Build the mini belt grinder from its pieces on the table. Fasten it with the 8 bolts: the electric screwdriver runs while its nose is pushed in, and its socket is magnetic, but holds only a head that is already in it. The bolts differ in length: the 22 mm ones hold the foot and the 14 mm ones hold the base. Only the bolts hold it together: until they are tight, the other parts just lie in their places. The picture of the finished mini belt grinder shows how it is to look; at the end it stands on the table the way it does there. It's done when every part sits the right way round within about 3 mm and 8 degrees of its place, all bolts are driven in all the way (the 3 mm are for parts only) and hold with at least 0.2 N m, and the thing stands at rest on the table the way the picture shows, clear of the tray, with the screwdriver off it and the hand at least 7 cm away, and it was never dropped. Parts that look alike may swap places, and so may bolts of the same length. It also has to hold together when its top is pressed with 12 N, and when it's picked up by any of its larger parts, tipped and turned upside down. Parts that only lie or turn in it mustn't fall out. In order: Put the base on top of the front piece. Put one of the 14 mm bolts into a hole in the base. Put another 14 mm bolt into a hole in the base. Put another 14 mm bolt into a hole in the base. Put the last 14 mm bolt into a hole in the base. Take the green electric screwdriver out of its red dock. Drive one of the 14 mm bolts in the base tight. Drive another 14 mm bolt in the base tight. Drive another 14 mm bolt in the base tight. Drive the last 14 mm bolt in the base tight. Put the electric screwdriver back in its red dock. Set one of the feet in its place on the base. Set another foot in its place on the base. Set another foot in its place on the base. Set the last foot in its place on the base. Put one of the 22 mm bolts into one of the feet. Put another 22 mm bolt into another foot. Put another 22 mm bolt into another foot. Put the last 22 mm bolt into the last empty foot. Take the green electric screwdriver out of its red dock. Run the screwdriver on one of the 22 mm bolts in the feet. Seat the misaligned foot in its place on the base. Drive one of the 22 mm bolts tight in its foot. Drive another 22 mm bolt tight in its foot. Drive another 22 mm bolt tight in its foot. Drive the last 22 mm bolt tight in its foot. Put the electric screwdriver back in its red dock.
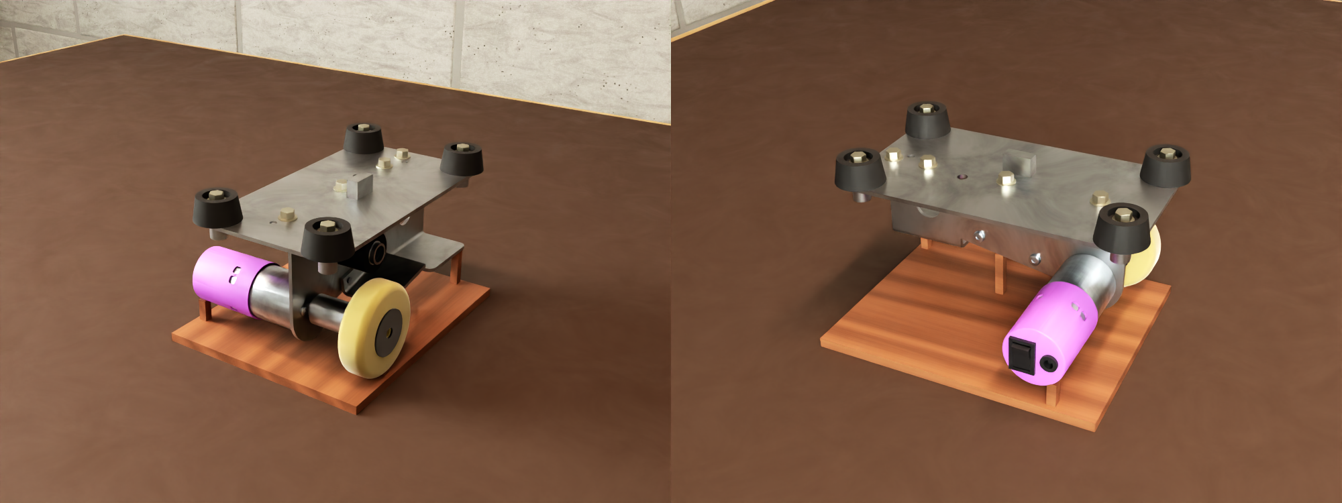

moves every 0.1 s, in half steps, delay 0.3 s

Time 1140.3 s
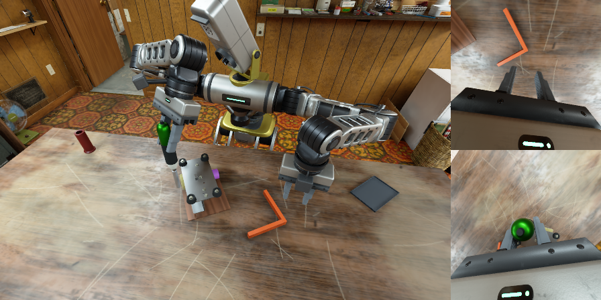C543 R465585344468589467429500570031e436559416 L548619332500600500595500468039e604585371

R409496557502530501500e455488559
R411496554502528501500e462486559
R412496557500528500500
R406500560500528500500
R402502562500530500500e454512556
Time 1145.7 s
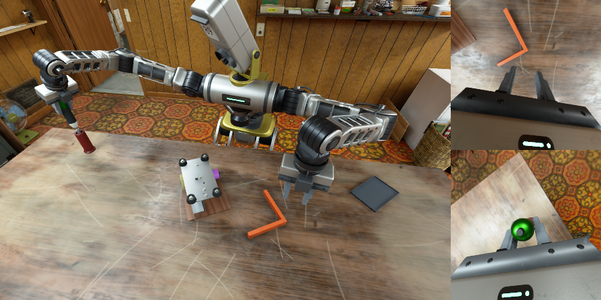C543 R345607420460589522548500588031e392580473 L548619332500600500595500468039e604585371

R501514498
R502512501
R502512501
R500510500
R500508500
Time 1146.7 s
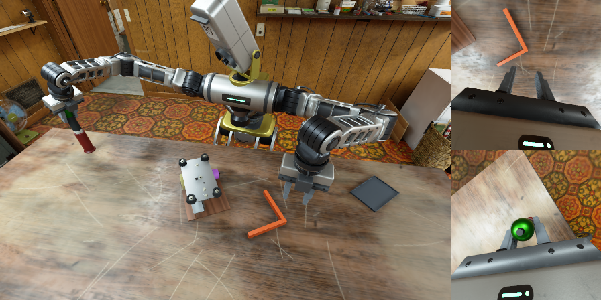C543 R345617420460589521548500588031e390585475 L548619332500600500595500468039e605585371

hold
hold
R499502502501500498525
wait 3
R500500500
hold
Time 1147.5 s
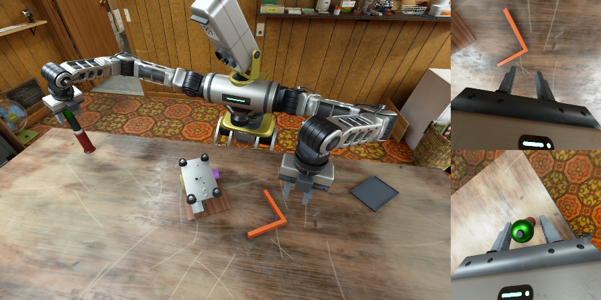C543 R345617421461590521548500588056e390585475 L548619332500600500595500468039e604585371

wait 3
R504494498
R508484496
R514468491
R519450487
R526438482
R530432482
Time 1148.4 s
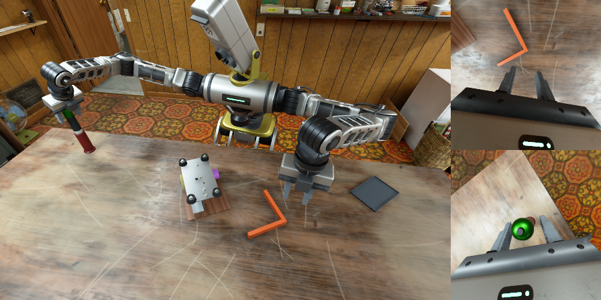C543 R346616420461589521548500588056e391584474 L548619332500600500595500468039e604585371

R526440484
R519458491
R510480497
R503492500
hold
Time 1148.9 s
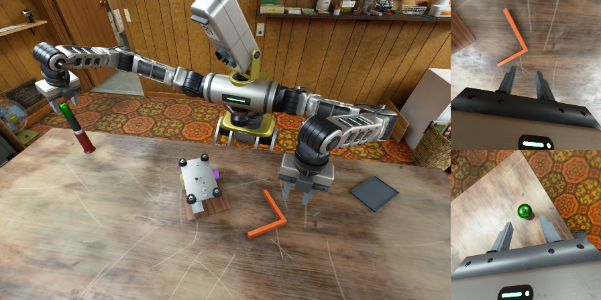C543 R353600416461589521548500588056e393576469 L548619332500600500595500468039e604585371

hold
hold
hold
hold
hold
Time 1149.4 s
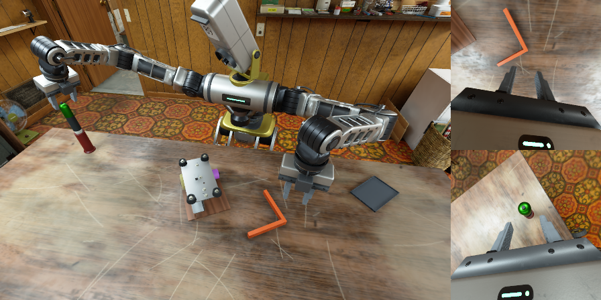C543 R354597415461590521548500588056e394575468 L548619332500600500595500468039e604585371

hold
hold
hold
hold
hold
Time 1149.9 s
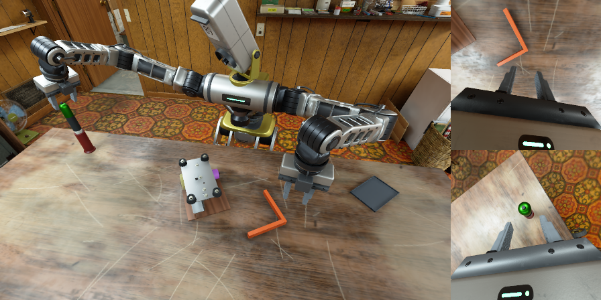C543 R354598415461589521548500588056e394575468 L548619332500600500595500468039e604585371

done
